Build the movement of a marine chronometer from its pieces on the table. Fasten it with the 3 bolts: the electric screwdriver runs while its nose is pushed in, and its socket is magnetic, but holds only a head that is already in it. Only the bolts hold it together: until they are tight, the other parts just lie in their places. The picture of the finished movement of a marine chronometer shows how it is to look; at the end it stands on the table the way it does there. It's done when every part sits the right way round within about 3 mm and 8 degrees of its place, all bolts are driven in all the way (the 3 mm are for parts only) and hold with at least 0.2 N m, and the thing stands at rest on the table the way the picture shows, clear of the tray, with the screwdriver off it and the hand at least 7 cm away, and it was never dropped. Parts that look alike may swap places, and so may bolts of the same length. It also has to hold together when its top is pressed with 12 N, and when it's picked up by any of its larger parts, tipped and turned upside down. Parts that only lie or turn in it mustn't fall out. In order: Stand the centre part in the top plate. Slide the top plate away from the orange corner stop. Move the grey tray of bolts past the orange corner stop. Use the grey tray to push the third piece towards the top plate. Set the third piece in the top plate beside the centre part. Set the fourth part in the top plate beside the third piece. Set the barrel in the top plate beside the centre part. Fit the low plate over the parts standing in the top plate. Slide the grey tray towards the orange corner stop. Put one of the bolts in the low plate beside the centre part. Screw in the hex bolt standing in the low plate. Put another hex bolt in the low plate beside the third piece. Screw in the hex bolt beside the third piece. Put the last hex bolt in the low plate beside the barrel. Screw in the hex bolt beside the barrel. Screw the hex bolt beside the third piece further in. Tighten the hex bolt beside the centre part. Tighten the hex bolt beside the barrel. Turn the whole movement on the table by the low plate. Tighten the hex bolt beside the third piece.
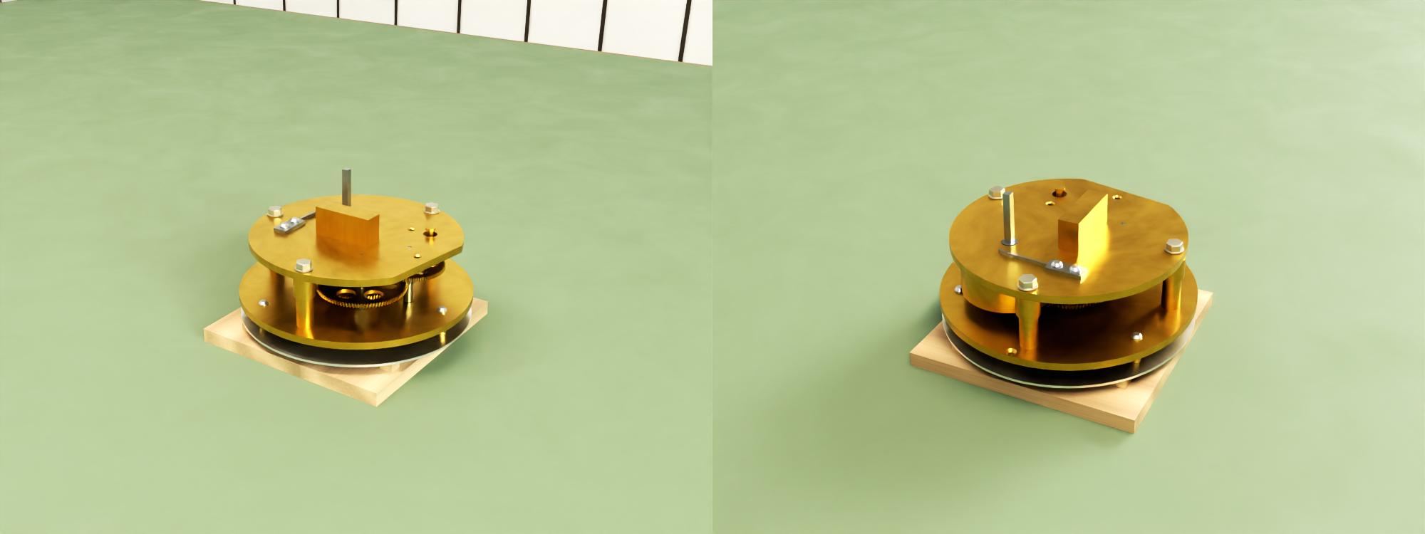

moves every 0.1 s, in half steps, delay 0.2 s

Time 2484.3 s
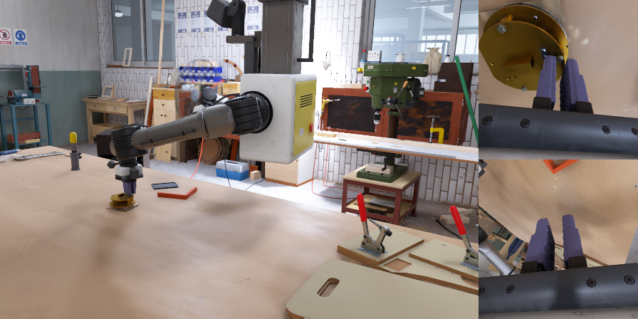C513 R454575728485579440556557560014e542563753 L395628652503600501569497572010e413562576

hold
hold
hold
hold
hold
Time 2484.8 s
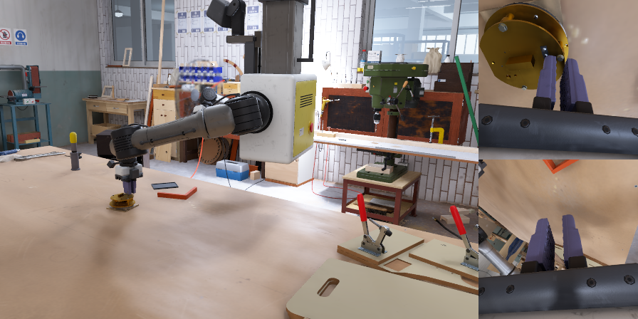C513 R454575728485579440556557560014e542563753 L395627652503600501569497573010e413562576

hold
hold
hold
hold
hold
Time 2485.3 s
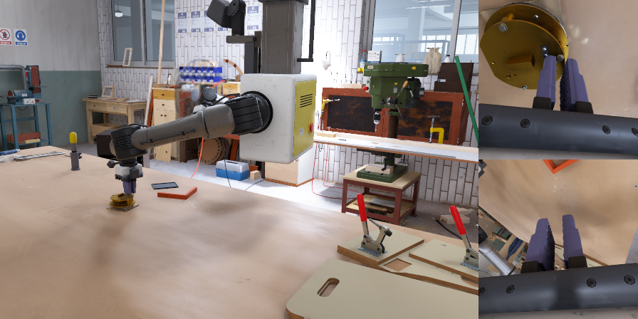C513 R454575728485579440556557560014e542563753 L395627652503600501569497573010e413562576

hold
hold
hold
hold
hold
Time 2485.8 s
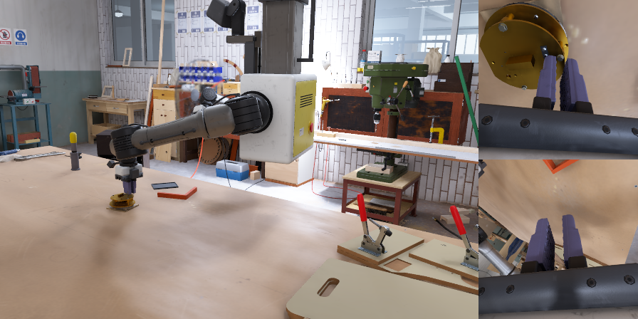C513 R454575728485579440556557560014e542563753 L395627652503600501569497573010e413562576

hold
hold
hold
hold
hold
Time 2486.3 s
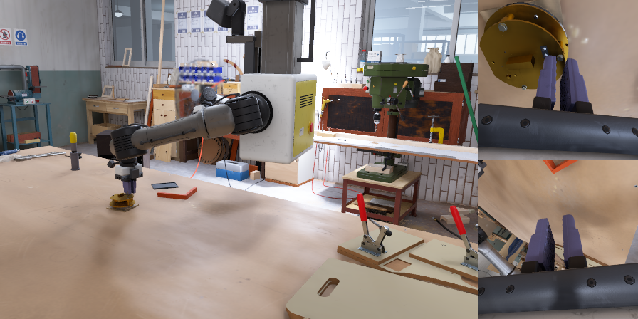C513 R454575728485579440556557560014e542563753 L395627652503600501569497573010e413562576

hold
hold
hold
hold
hold
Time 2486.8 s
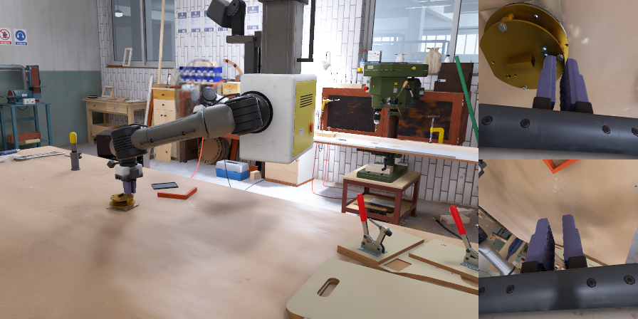C513 R454575728485579440556557560014e542563753 L395627652503600501569497573010e413562576

hold
hold
hold
hold
hold
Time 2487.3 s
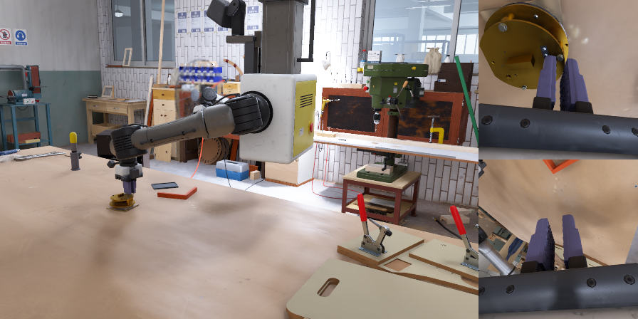C513 R454575728485579440556557560014e542563753 L395627652503600501569497573010e413562576

hold
hold
hold
hold
hold
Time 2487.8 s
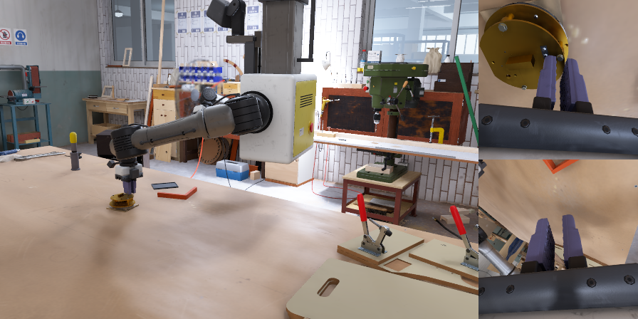C513 R454575728485579440556557560014e542563753 L395627652503600501569497573010e413562576

hold
hold
hold
hold
hold
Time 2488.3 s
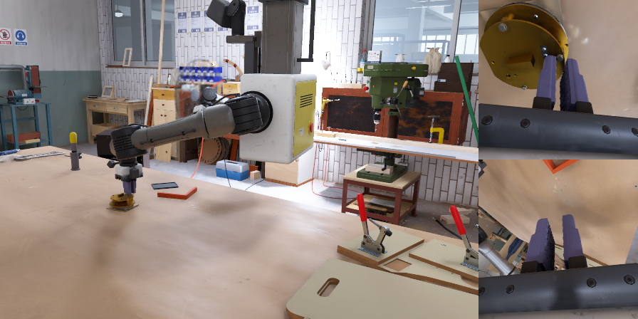C513 R454575728485579440556557560014e542563753 L395627652503600501569497573010e413562576

hold
hold
hold
hold
hold
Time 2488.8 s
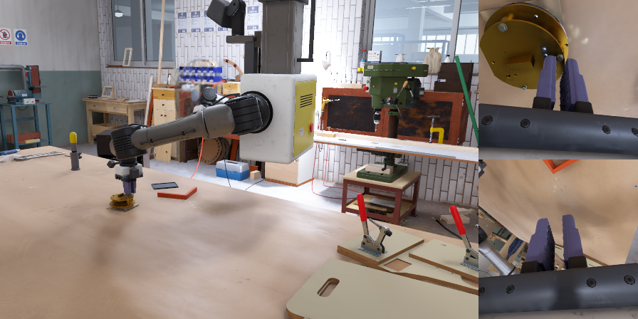C513 R454575728485579440556557560014e542563753 L395627652503600501569497573010e413562576

hold
hold
hold
hold
hold
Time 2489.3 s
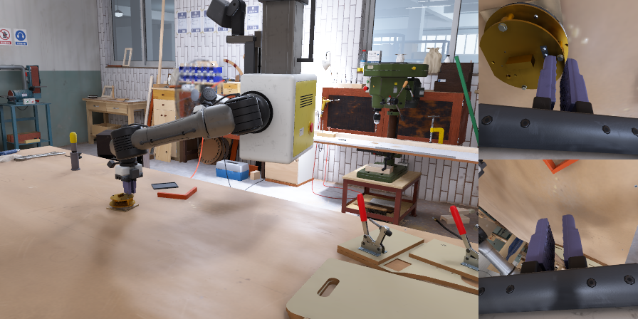C513 R454575728485579440556557560014e542563753 L395627652503600501569497573010e413562576

hold
hold
hold
hold
hold
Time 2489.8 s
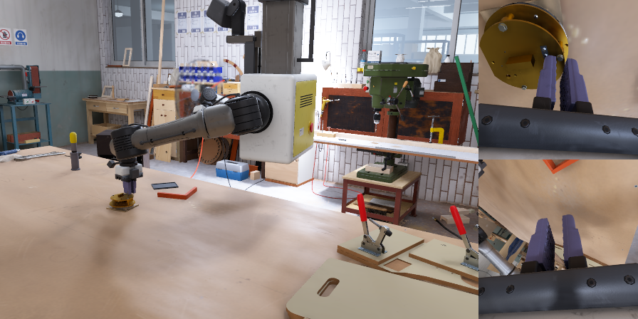C513 R454575728485579440556557560014e542563753 L395627652503600501569497573010e413562576

hold
hold
L500498500500490500500e498492501
L501498502501470502500
L503498505499444503500
